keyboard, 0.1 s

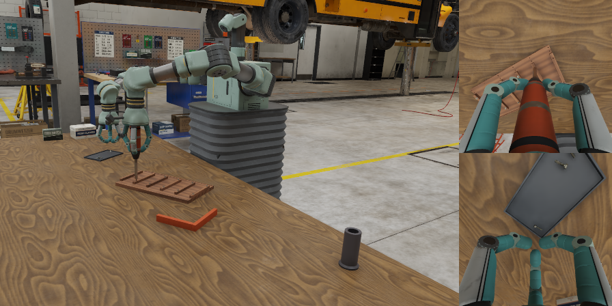R -538 457 1763, 0 100 0, -96 0 27, 14, tips 0 -15 133, 13 8 133, -13 8 132. L -315 365 1324, -2 100 0, -90 -2 44, 25, tips 0 21 145, 17 -10 145, -18 -10 145. Base. Camera 502, 1 27 96, 100 -4 0

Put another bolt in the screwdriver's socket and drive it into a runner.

R> x1 L> f2 w1 x15
